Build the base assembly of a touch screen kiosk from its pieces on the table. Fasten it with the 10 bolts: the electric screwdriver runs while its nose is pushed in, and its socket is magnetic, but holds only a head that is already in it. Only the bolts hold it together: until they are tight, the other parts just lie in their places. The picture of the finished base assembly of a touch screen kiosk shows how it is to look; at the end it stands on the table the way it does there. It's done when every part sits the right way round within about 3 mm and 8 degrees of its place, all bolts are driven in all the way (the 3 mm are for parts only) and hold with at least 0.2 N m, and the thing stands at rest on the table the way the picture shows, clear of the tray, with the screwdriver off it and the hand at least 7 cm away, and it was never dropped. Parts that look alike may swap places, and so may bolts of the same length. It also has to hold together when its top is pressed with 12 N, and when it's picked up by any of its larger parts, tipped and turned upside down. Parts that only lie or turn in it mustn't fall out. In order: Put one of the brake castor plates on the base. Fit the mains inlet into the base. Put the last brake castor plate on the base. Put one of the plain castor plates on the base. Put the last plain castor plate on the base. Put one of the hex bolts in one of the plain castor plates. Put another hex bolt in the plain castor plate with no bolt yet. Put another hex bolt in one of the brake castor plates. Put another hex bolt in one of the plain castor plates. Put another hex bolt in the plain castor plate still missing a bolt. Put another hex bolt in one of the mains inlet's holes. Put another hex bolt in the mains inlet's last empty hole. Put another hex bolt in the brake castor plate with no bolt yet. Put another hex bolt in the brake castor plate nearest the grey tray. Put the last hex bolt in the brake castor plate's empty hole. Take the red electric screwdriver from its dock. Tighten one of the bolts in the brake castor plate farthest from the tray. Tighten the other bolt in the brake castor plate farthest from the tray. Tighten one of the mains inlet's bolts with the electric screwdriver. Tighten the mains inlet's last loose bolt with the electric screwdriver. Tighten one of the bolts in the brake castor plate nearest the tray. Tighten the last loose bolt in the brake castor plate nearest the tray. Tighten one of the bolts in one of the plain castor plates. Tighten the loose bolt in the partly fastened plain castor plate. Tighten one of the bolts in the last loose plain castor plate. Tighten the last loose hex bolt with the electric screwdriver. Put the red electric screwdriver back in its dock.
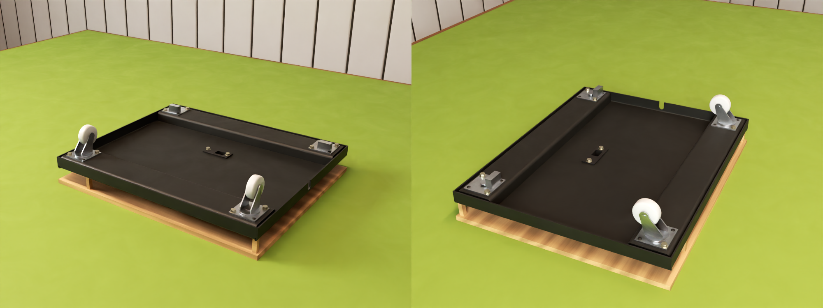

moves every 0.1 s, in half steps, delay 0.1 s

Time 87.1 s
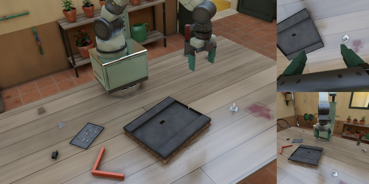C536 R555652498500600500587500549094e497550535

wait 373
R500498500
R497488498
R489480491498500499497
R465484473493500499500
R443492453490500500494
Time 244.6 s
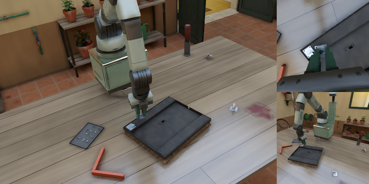C536 R491698479491598518593502536017e485566501

R585506557504476501500
R576506562504478501500
R577504568503476500500
R575504576503476500500
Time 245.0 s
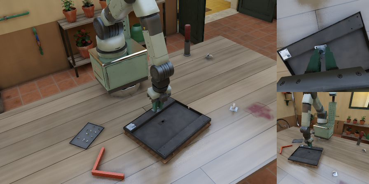C536 R509699492488597519586501551017e497567507

R570508583504476501500
R554516580504478501500
R541522570504482501500
R520522549502490501500
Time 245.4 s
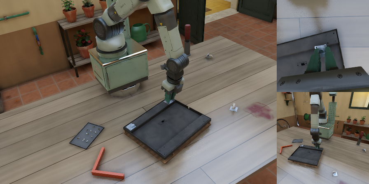C536 R522702508484597519576500565017e507570515

R503520528500496500500
R496514512
hold
R500500500
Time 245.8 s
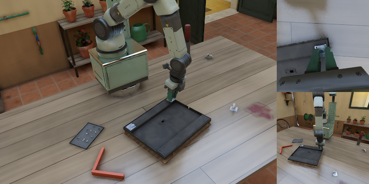C536 R524705514483597519574500567017e510571516

hold
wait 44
R499500502
R495502506502500501500
R493504509
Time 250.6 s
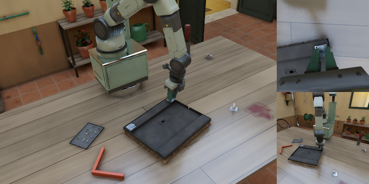C536 R523705514483597519574500567017e510571516

R493508509
R496510505
R499510502
R500506500
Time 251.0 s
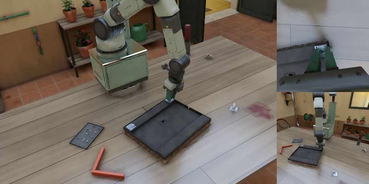C536 R522707515482597519574500567017e511573515

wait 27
R500502500500500500514
R500502500500500500508
hold
hold
hold
hold
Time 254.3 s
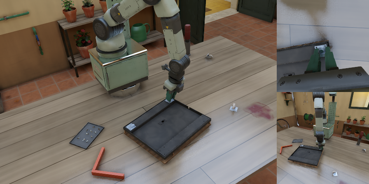C536 R522707515482597519574500567021e511573515

hold
hold
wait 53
R500496500
R503484500
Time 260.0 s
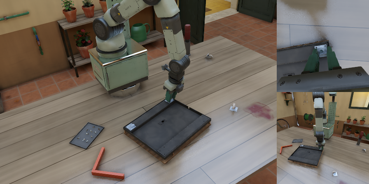C536 R522707515482597519574500567025e511573515

R511472496500498500500
R528464487498496499500
R550460478497494495506
R569466473496490492500
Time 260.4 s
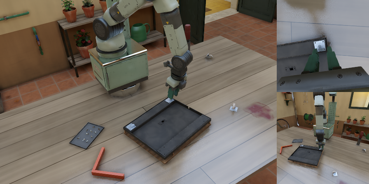C536 R528700513484597518572500569027e509568518

R586474471496486492500
R595484470496486492500
R598490472493486492500
R598494475493486492500
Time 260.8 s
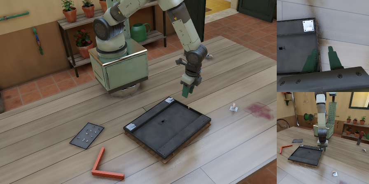C536 R547696507488598513565498576031e513571520

R601496478493486489500
R599502481493486489505
R598506485493486492504
R598510488493488492500
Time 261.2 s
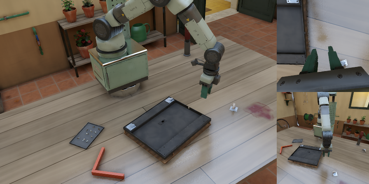C536 R566696503492599508557498582033e518577521

R600514489493488492500
R597518492493488492500
R594524497493486492500
R581532497493488492500
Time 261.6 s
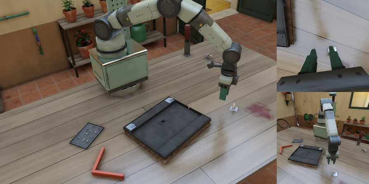C536 R589700500497600502548500587035e529593524

R565538498495492493500
R538536497498496496505
R517528498
R504514498498500499500
